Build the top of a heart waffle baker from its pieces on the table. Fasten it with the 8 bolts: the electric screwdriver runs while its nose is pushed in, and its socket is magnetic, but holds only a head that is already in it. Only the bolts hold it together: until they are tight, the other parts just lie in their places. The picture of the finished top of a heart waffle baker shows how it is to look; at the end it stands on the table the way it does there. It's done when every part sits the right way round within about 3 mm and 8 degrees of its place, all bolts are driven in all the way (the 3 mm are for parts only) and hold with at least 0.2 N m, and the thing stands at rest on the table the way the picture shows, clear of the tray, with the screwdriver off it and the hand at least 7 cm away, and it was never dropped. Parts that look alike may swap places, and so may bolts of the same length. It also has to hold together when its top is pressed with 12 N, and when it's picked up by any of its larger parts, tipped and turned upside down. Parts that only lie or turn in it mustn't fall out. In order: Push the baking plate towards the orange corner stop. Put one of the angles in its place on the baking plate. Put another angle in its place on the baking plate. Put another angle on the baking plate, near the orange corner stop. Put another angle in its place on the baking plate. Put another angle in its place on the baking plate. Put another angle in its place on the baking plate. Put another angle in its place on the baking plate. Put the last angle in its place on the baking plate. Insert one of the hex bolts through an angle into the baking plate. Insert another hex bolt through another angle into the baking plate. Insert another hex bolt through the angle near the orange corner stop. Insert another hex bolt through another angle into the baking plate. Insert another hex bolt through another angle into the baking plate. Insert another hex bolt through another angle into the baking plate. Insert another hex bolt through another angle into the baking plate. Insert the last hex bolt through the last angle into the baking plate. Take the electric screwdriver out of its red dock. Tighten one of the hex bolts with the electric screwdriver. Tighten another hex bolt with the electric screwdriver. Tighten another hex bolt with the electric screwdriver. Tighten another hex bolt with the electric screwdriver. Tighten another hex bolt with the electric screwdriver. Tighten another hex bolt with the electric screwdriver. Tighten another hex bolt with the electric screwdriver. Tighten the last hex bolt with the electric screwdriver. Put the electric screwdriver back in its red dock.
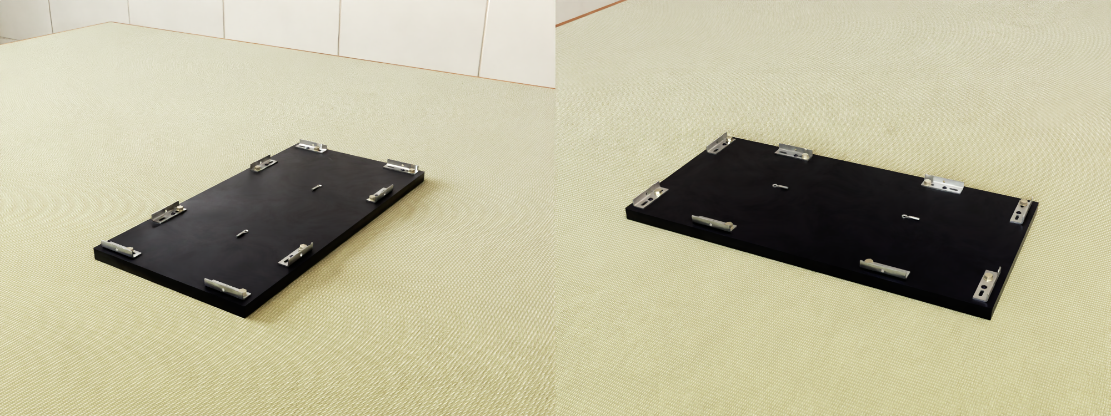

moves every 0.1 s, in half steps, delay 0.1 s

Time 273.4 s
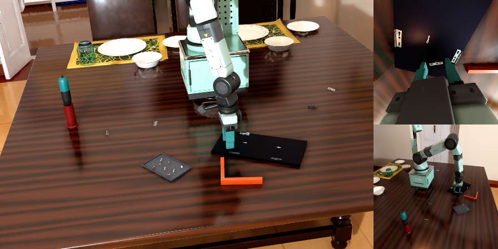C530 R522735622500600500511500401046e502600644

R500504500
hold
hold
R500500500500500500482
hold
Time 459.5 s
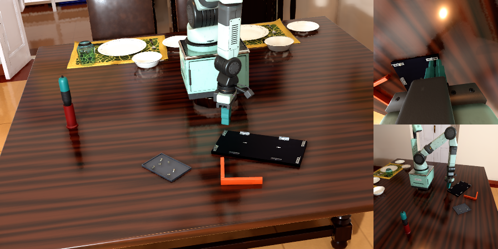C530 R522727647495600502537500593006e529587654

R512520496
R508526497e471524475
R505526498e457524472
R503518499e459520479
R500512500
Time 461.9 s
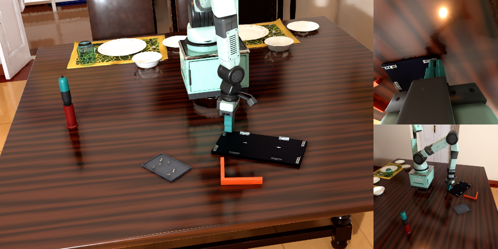C530 R525734647495600502537500593006e520595647

R500504500
hold
R500502500
R500502500
R501504498
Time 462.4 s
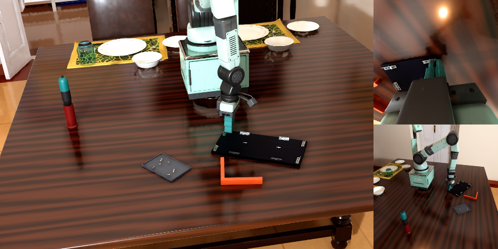C530 R525735647495600502537500593006e519595647

hold
R501502498
R503502499
hold
hold
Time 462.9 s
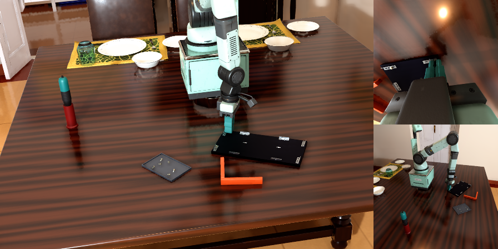C530 R525735646495600502537500593006e520595647

R502504501
R501504503
R499504502
hold
R497504501
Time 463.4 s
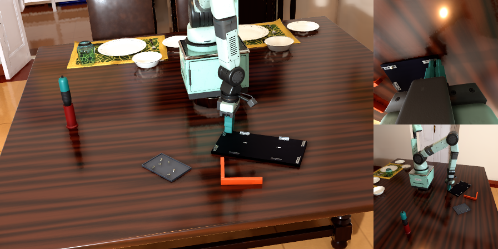C530 R525735646495600501537501593006e518595647

R496504500
R496504499
hold
hold
hold
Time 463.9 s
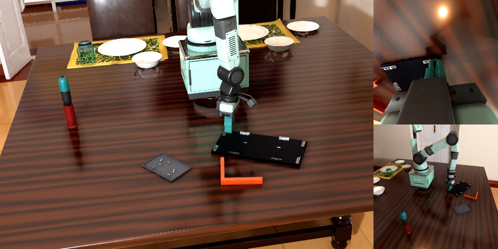C530 R525735646495600502537500593006e519595647

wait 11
R498502499499502502514
R500502500499502502505
hold
hold
hold
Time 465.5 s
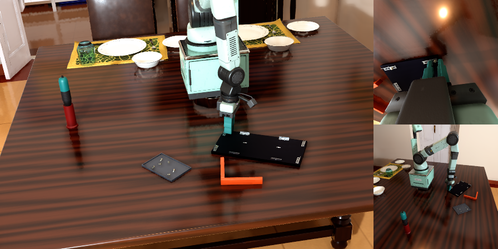C530 R525735646495600502538501593011e519596647

R500498500
R500498500500500500509
hold
hold
hold
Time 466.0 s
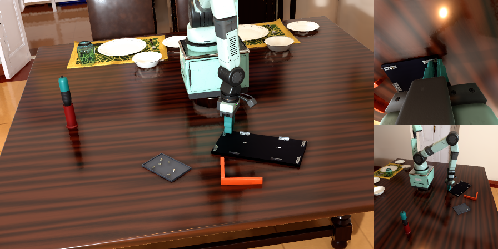C530 R525735646495600502538501593021e519595647

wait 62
R500498500
R500492500500498500500
R499486497500498500492
R492472493500492500500
R484456487500482500500
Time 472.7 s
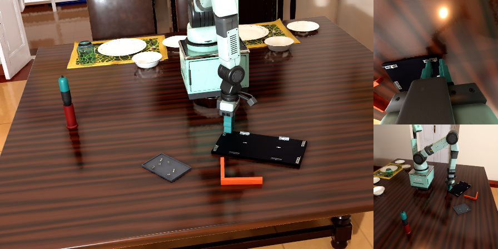C530 R524733646495600502537500593017e524592650

R469456470501464498500
R454472458501448498500
R437488449501430498500
R425496440501418498500
R422498436501414498500
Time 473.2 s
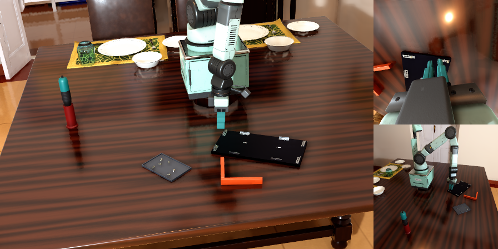C530 R513725636496600500492500600012e527588653

R419498433499412497500
R421500434499412497500
R419502433500412500500
R417502432502410501500
R419504435503410499500e434530482
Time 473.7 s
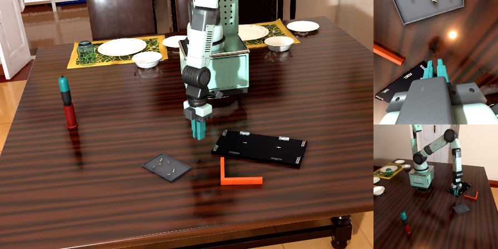C530 R492725618498600498422500562012e508593648

R423506439501414498500
R425510440501416498500
R437518449500428500500
R449526460500444500500
R466532473500462500500
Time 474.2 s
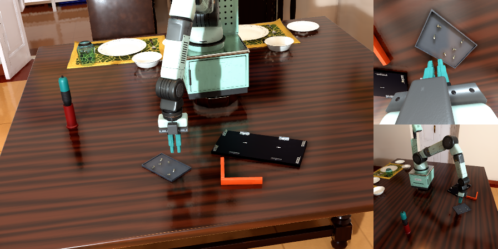C530 R473728603500600499400500494012e491603644

R481532484499480502500
R492524493499490502500
R499512497
R501504498500500500500
hold
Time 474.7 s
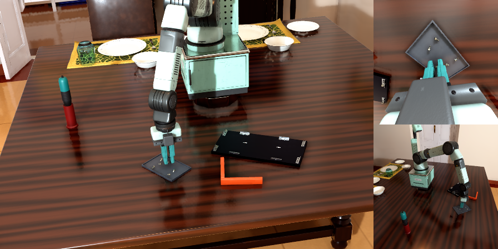C530 R469734600500600500402500479012e489608642

R500500500
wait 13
R500500500500498500500
R501500503500494500500
R501502507500488500500
R501506509500482500500
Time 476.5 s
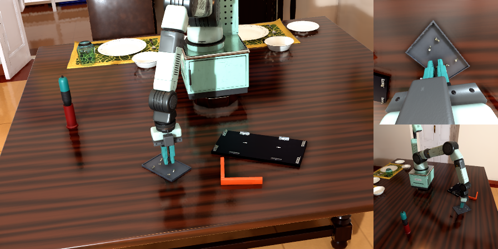C530 R469734600500600500403500477012e488608642

R500510506500480500500
R500512504500488500500
R501514503
R501510503
hold
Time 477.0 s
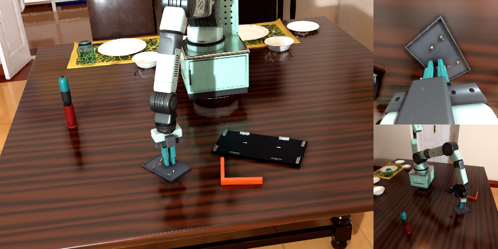C530 R469737602500600500406500466012e487610642

R500502500
R500500500500500500488
R500500500
hold
hold
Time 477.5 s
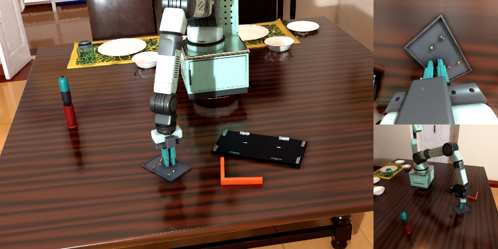C530 R469737602500600500406500466007e487610642

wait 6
R500498500
R502490501
R506476502500504500500
R519456507500516500500
R537448515500532500500
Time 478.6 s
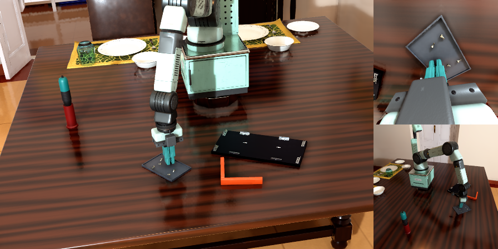C530 R470734602500600500405500469006e489605643

R562460523500552500500
R585480530500570500500
R601494534500584500500
R605502538503592499500
R606506541501594498500
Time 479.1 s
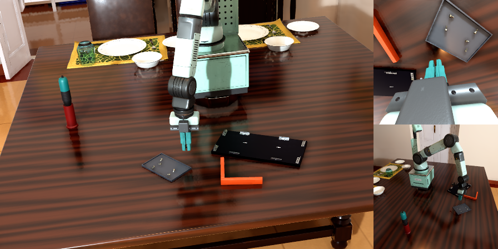C530 R491727609500600499404500527006e510596646

R605510540500592500500e603496511
R601512539500590500500
R592518533500582500500
R572524525500566500500
R552526517501548498500
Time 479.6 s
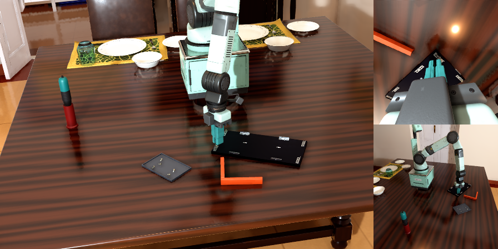C530 R517730619500600500454500589006e533597649

R529524509501528498500
R514520503500514500500
R507512499
R503506497500500500518
hold
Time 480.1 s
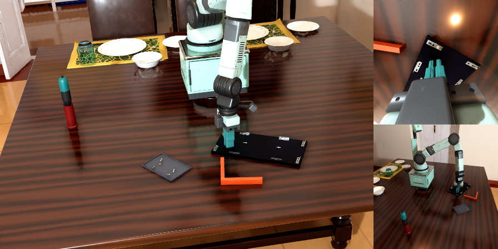C530 R523735621500600500471500596006e537601648

R498500499
hold
hold
hold
hold
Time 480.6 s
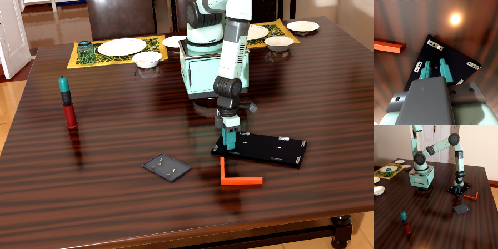C530 R522736621500600500471500596024e536601647

hold
R500498500501500496500
R502496501503500488500
R502494501506500479500
R504494501512500464500
R506494502515500452500
R506492500517500442500
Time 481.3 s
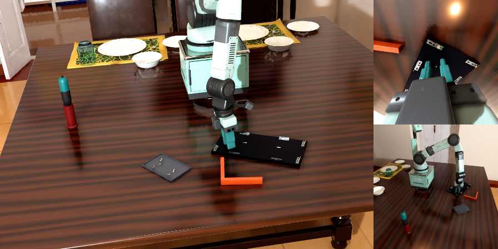C530 R523734621520598507471499596024e519601643

R506492500517500438500
R504492501517502436500
R503494503519500437500
R504494501518500438500
R504496501518500438500
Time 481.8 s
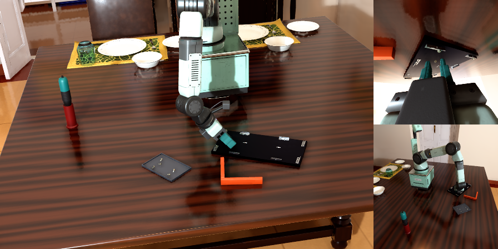C530 R524733621567571521471500596024e491618638

R504498501517500442500
R502498501517500448500
R502500501511500461500
R502502501508500475500
R502502501503502488500
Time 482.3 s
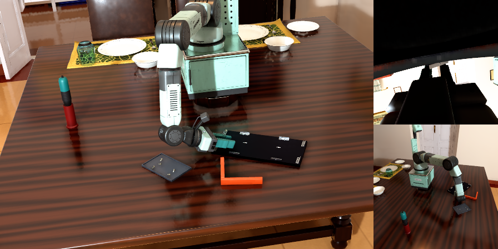C530 R525732622590533528471500596024e478639638

R500502500
hold
hold
hold
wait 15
R500500500500498500500
